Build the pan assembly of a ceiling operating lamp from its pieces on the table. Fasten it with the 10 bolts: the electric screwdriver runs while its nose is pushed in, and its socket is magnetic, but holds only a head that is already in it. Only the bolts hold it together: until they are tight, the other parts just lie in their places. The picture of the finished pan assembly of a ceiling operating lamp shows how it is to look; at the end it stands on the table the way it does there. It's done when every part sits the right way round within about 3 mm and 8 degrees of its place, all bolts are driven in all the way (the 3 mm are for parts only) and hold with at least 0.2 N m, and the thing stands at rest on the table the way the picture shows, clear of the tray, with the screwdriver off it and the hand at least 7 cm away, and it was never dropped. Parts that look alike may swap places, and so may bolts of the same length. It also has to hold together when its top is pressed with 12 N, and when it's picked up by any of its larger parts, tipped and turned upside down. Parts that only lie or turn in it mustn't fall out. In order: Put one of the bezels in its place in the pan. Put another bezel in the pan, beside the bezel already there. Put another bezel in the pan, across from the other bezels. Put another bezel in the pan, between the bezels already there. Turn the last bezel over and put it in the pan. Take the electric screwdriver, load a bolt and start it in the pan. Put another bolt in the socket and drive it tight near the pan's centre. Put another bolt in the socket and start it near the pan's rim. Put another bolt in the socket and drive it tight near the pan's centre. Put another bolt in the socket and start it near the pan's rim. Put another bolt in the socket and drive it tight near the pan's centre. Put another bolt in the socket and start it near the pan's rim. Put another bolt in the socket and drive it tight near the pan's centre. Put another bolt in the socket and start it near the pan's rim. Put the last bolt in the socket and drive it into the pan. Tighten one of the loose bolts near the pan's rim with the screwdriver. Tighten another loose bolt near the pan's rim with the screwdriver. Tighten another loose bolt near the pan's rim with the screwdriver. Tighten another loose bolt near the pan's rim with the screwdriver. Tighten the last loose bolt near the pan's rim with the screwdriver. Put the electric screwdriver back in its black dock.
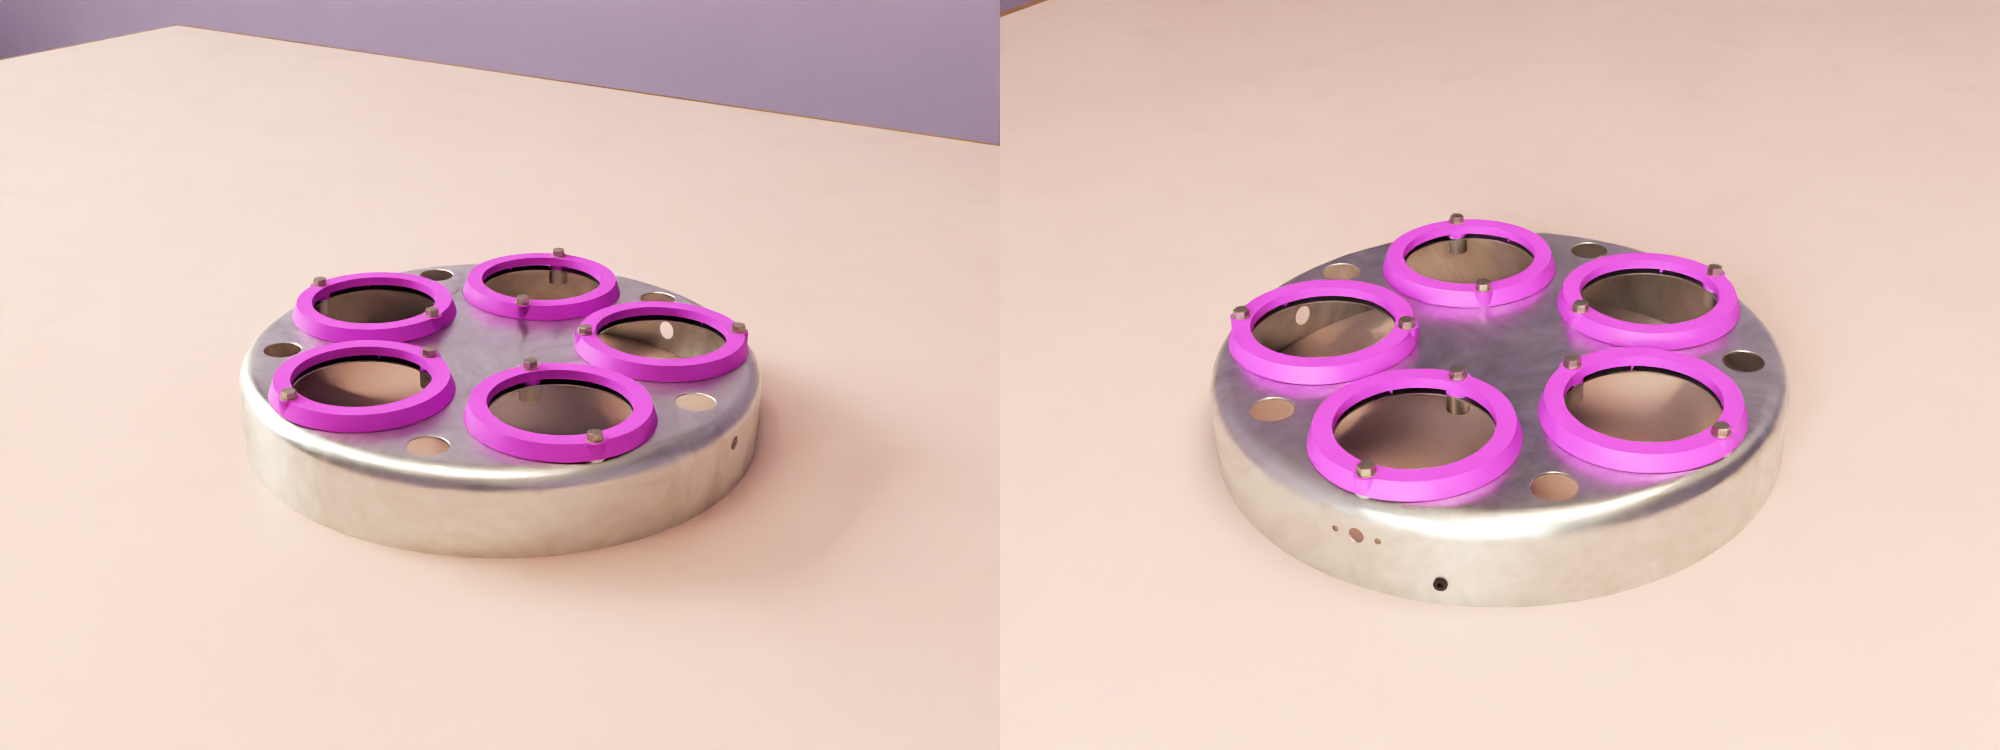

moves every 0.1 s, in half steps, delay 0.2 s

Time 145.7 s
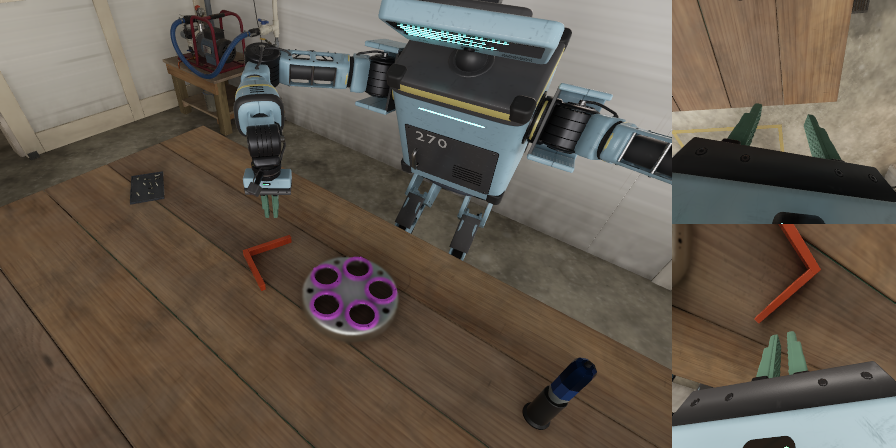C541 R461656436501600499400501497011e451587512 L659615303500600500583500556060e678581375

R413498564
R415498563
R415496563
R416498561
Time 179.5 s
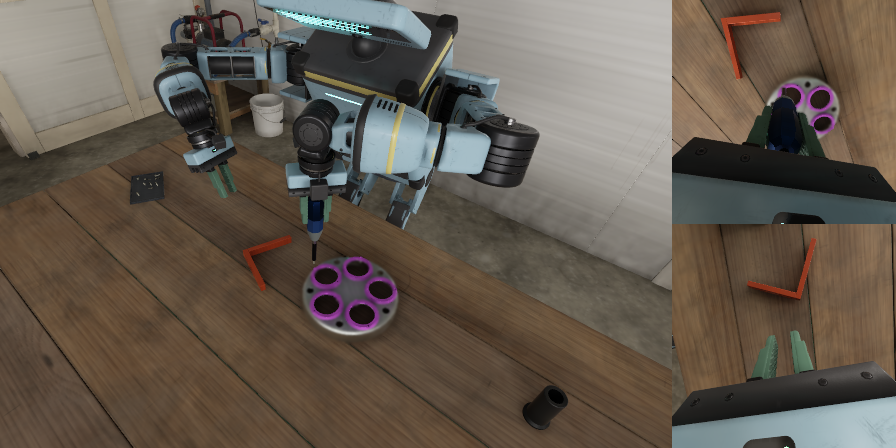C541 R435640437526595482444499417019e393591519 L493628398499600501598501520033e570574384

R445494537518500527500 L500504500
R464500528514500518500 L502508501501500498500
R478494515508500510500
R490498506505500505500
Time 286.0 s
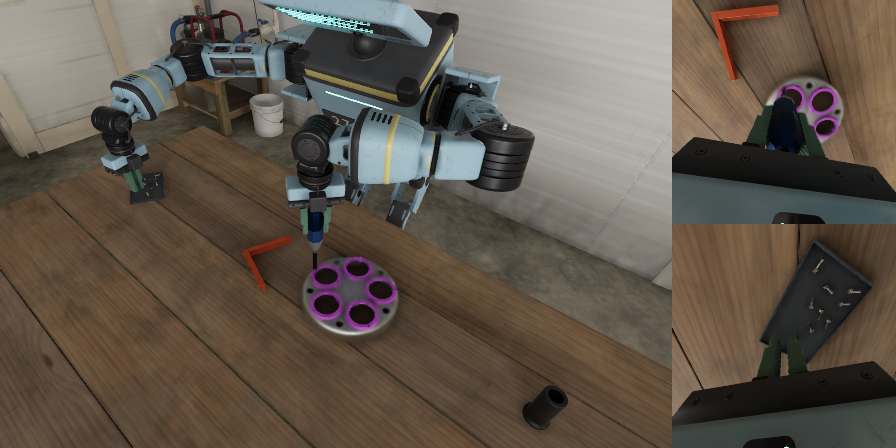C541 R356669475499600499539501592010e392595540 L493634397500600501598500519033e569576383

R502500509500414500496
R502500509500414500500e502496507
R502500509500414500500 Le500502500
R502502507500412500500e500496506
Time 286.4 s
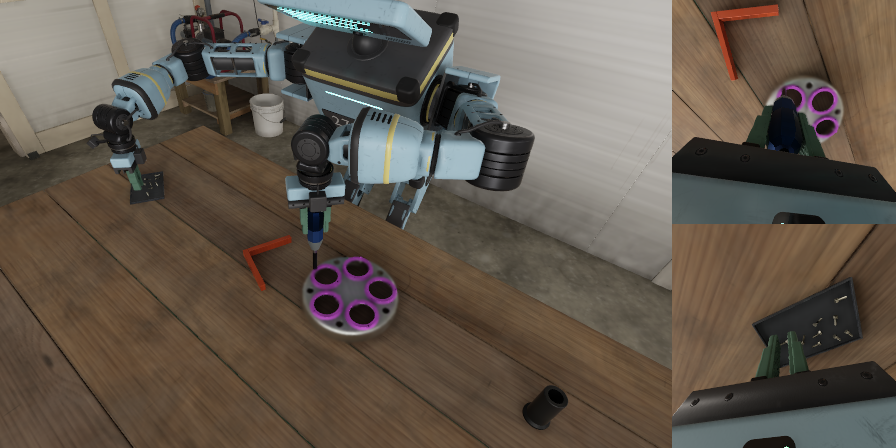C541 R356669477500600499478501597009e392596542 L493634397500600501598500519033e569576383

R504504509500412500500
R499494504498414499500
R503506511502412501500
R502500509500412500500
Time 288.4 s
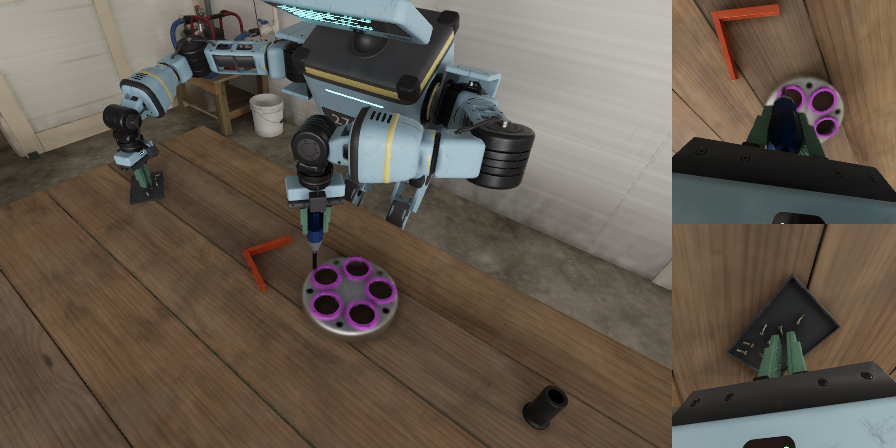C541 R358672484499600500477500403009e393595549 L493634397500600500598500519033e569575383

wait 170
R500506500
R500514500501500498500
R498516499
R498510499500502500500
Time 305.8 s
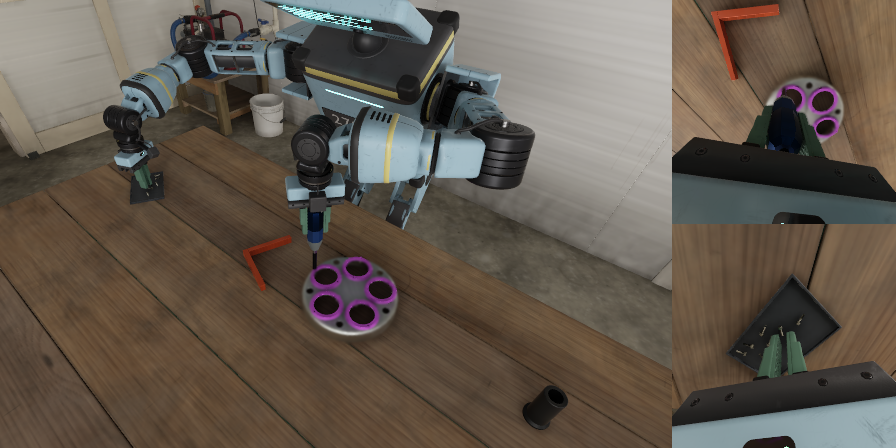C541 R358673484499600500476500403009e393596548 L493634397500600500598500519033e569575383

R500506500
hold
R500504500
R500502500
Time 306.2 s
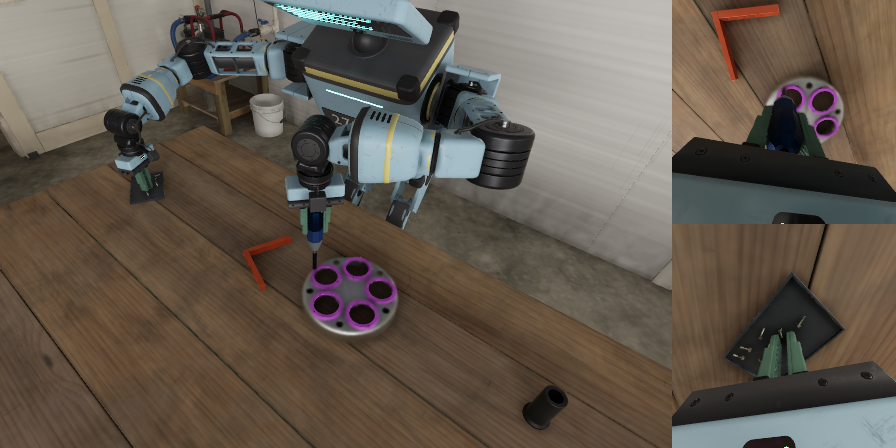C541 R358675484500600500476500403009e393596548 L493634397500600500598500519033e569575383

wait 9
R500502500500500500490
hold
hold
hold
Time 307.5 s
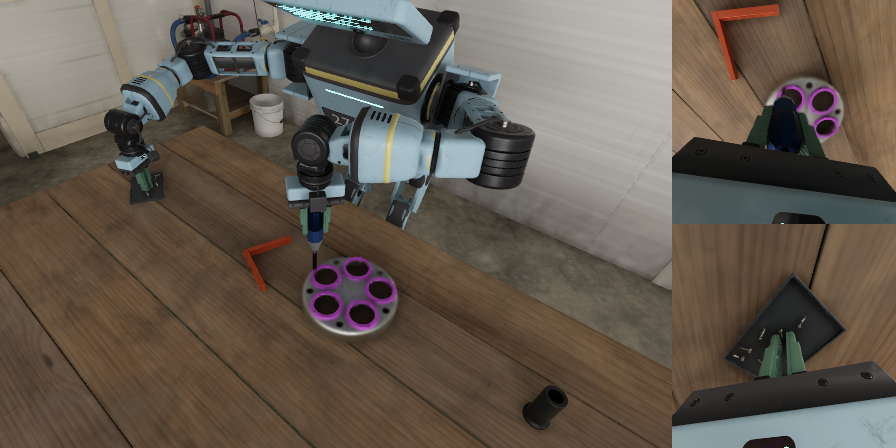C541 R358676484500600500476500403002e393597548 L493634397500600500598500519033e569575383

hold
hold
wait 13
R500498500 L505500497503500505500
R500492500 L515500491507500512500
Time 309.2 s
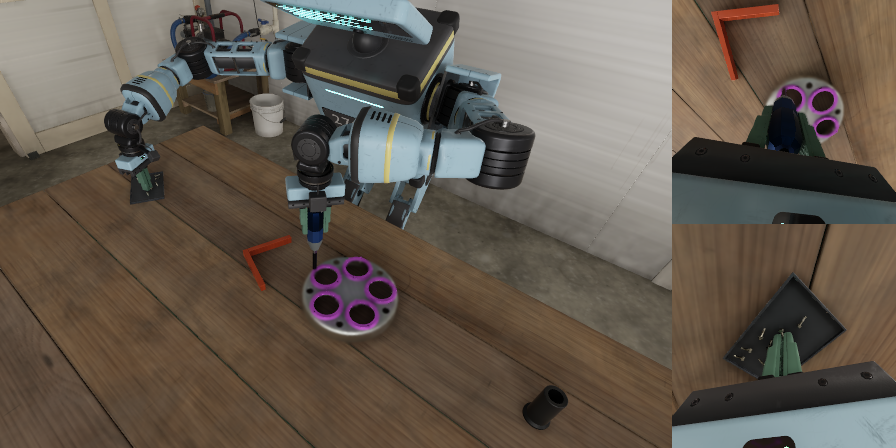C541 R358676484500600500476500403002e393596548 L493634397500600500598500519033e569575383

R501480498 L523500483513500520500
R503470495 L530504479518500525500
R513464489499500498500 L535506476522500528500
R529462483498502493500 L535510476521500530500
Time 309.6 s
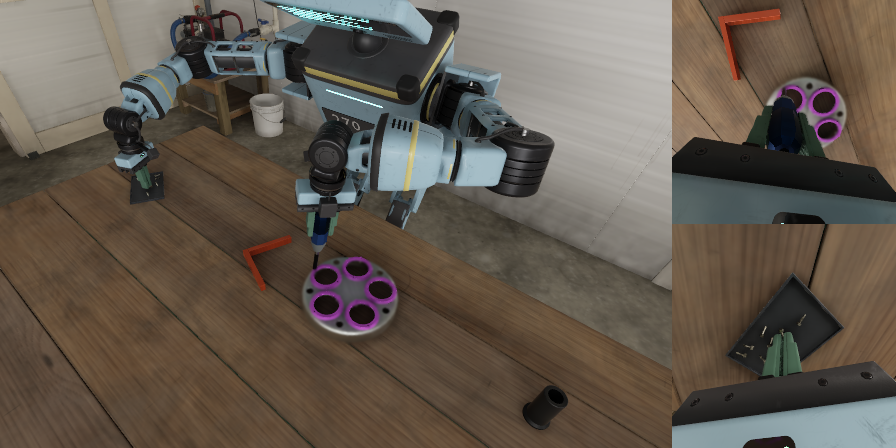C541 R358673484500600500476500403002e393596548 L497634395489599508598510519033e577578382

R544466474494504490500 L533510478518500527500
R560470462493506488500 L529512483515500522500
R572480453491506485500 L522510485512500518500
R584488446490508483500 L518508488509500513500
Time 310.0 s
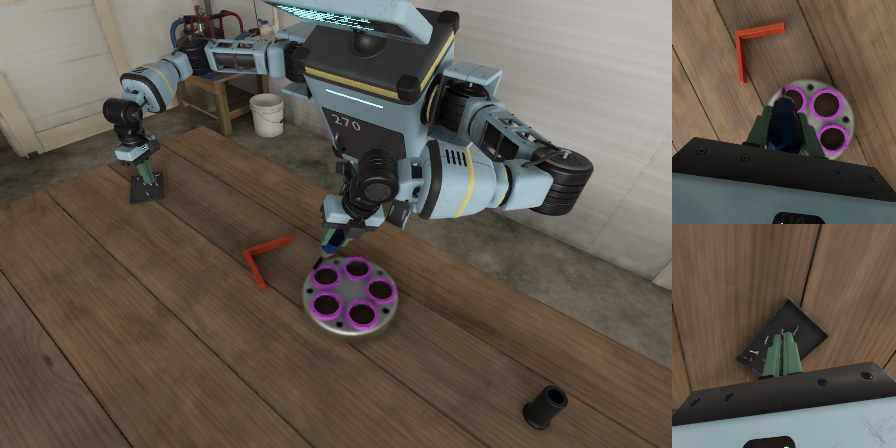C541 R366665480505600497473498404002e393594549 L504636390466591523593529522033e597587383

R591492443489508480500 L513502491504500507500
R591492443489508480500e498498483 L507496496501500502500
R591492443489508480500 L502490499
R591490443490508481500 L501488498
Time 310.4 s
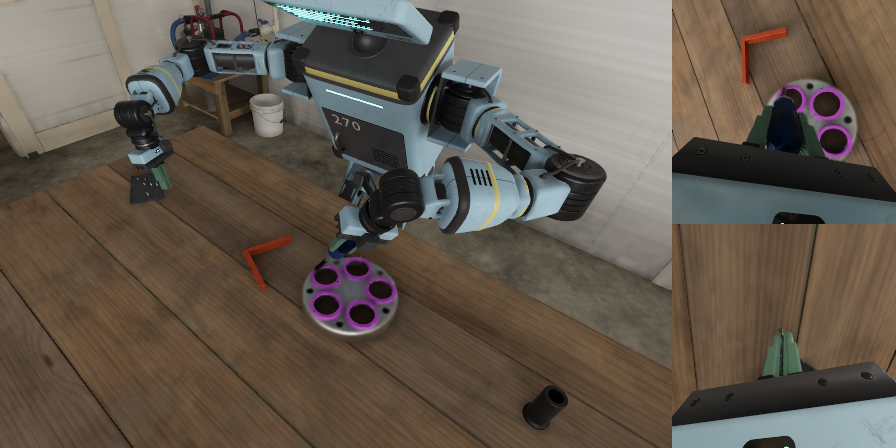C541 R384662468517598489468495406002e393595547 L507638388458587528590536524033e606591385

R593490444490508481500 L500486500500502500500
R591488443490508481500 L500480500499504502500
R591490443491506479500e496504466 L497476503497506503500
R591490443491506479500 L490472508495508503500
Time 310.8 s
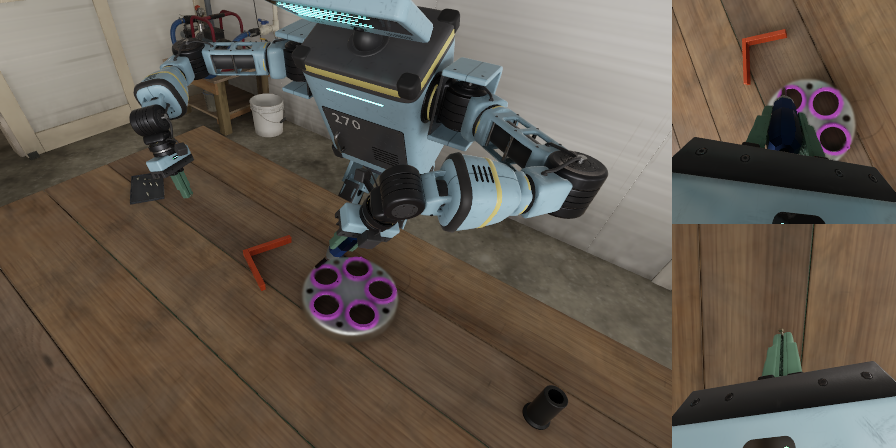C541 R404660455530593480461493408002e393595542 L507635388459587528590536523033e606590385

R589488443490508481500 L482470514495512505500
R589488443491508479500 L475464516492514506500
R591490445491508479500 L472466522492516506500
R591490443491506479500e506510454 L467464524490520506500e467480493
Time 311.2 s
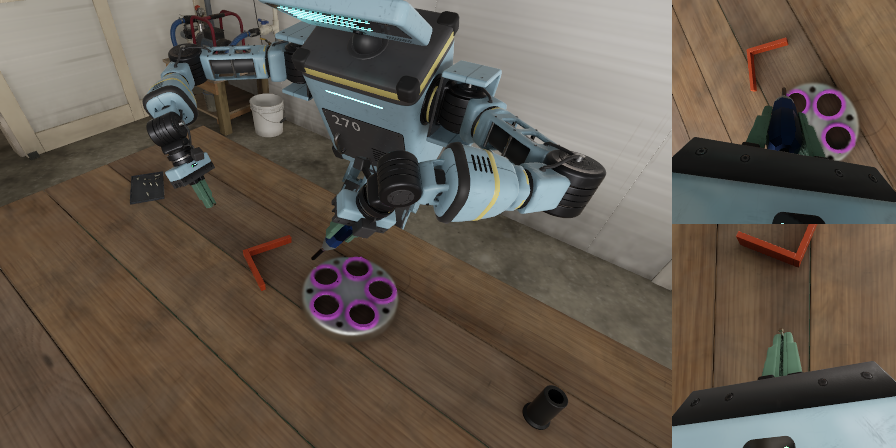C541 R424658442542587473455493411002e392597534 L505630390458586528591539515033e604589385

R591490443491506479500 L460464527490522506500
R589488443491506479500 L456466528490520508500
R587490444493506480500 L459474531490520508500
R584488448492506481500 L461472529490520508500
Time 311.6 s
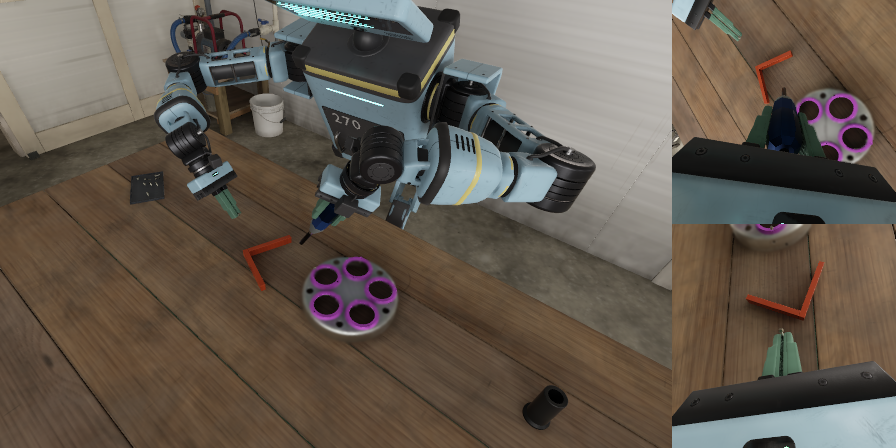C541 R444655430553577465450496414002e393600524 L497622395459587528590543499033e597585383

R574490455492506483500e512514454 L466476526492518506500
R562492462493506486500 L469480523495516505500e466484497
R547494471497504489500 L473484518495512505500
R530494481498502491500e509506480 L478488513495508505500
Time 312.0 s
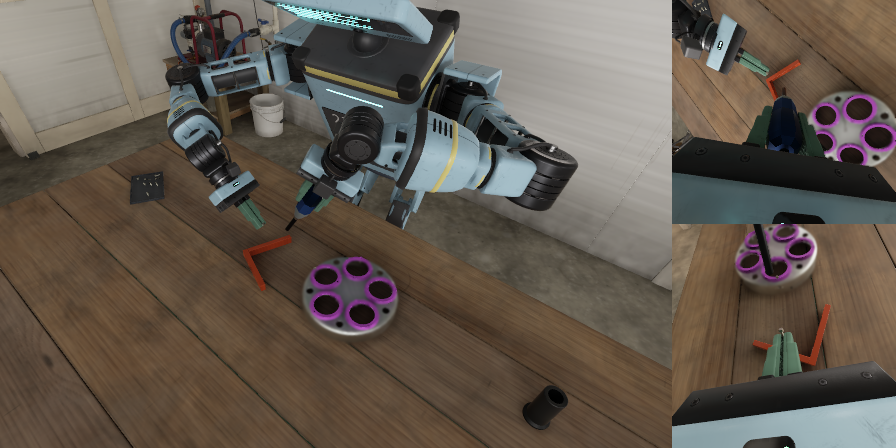C541 R461653419561568459446498416002e396604513 L489617401459587528587547483033e588583382

R515496489 L485494509497506503500
R507502496 L490500508
R502504501500500500500 L495504505500502500500
L495502503
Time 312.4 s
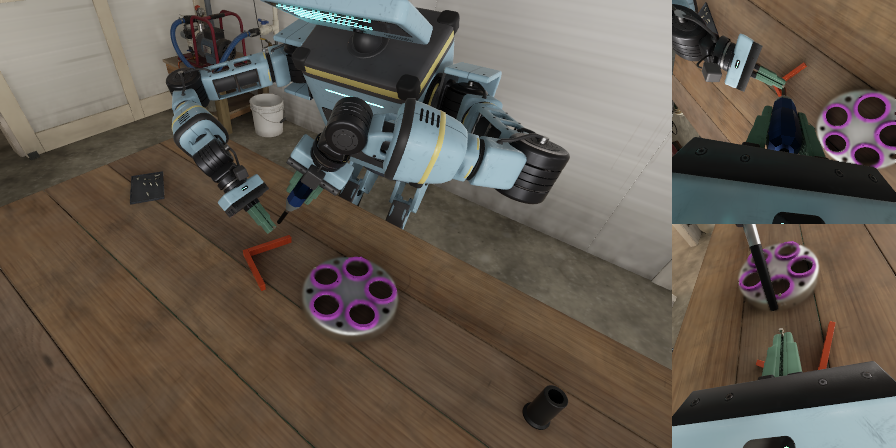C541 R467652415564564457445500417002e398605508 L484616404458587528584548476033e583580382

hold
hold
hold
hold
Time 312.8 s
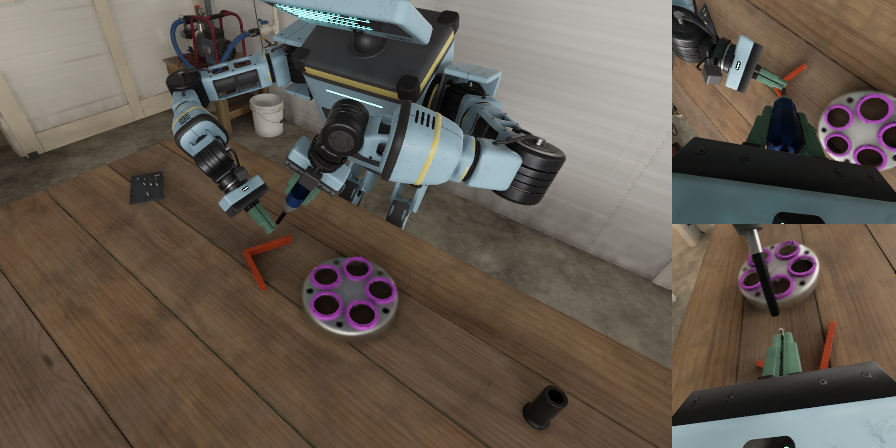C541 R467652415564564457445500417002e398606507 L483616404458587528584548476033e582581382

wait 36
R502492499
R507480496
R509478496
R509482496
R505486497
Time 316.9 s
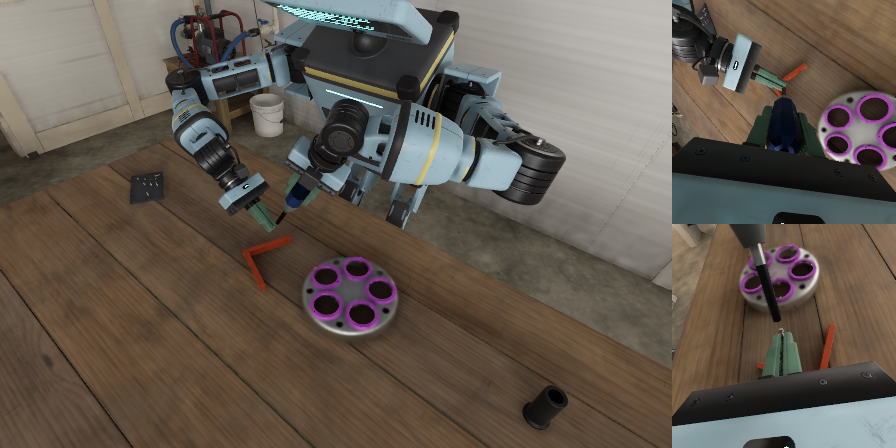C541 R467650415564564457445500417002e398605507 L483616404459587528584548476033e582581382

R503490497
R502494499
R502496499
hold
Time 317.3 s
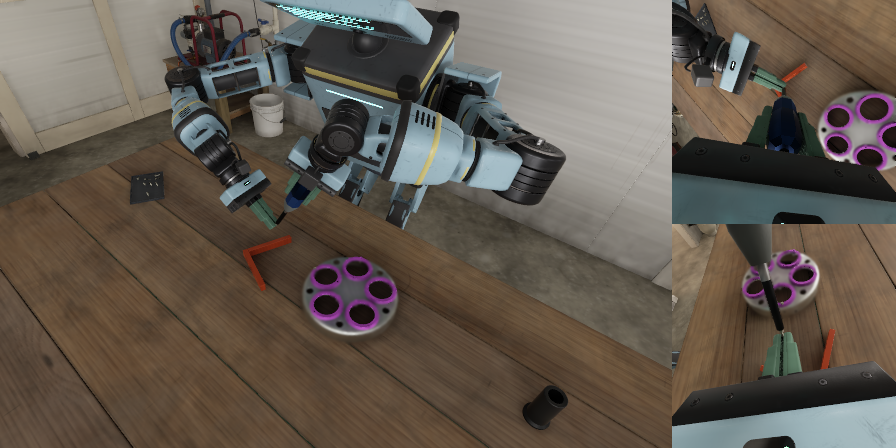C541 R468647414564564457445500417002e398603506 L483616404459587528584548476033e582581382

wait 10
R502498501
hold
R502500501
hold
hold
R502498501
hold
hold
R500498500
hold
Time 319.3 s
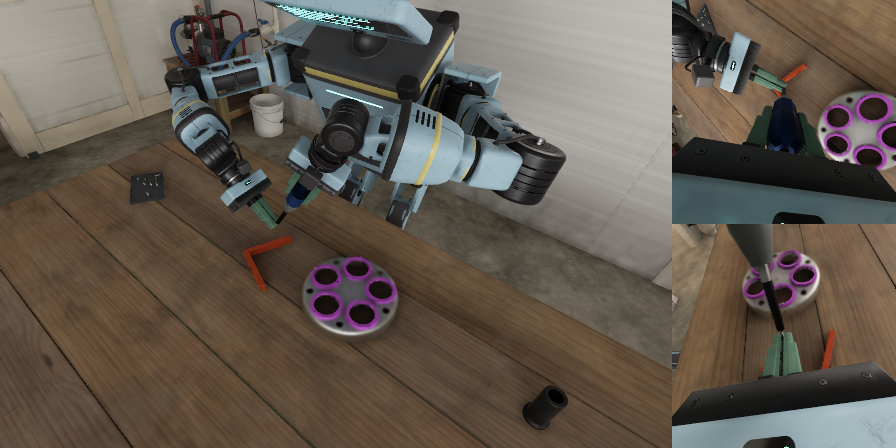C541 R469647414564564457445500417002e398603506 L483616404459587528584548476033e582581382

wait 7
L500500500498504501500
R502496499 L499500502490520508500
L499500502482538514500
L498500501478546515500
L498500501478544515500
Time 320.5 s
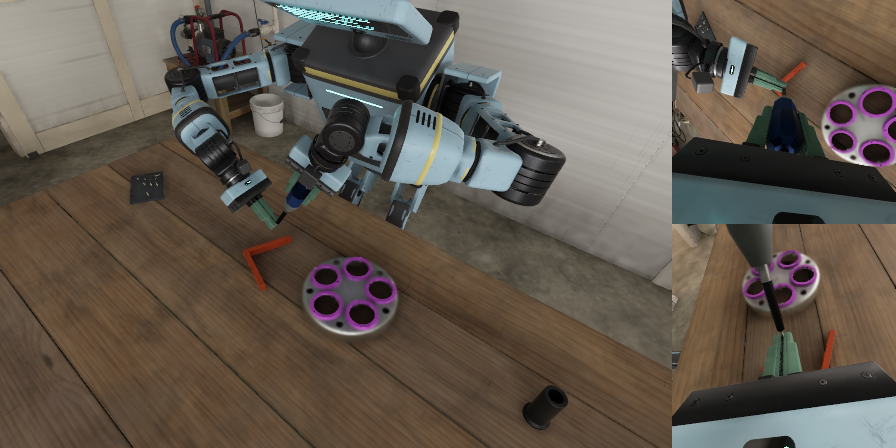C541 R469647414564564457445500417002e398603505 L483616404458587528579549465033e582581382

L499500502487528511500
hold
hold
L498498501500500500500
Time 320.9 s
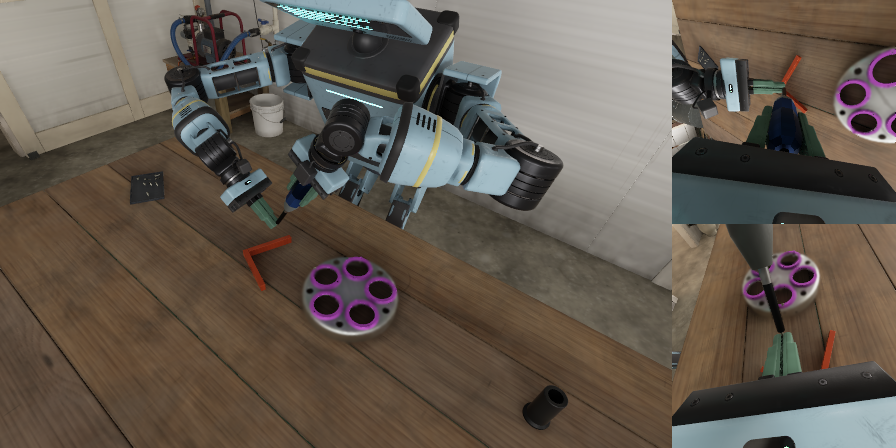C541 R469647414564564457445500417001e398603505 L483616404458586528563550440033e582583381

hold
hold
hold
hold
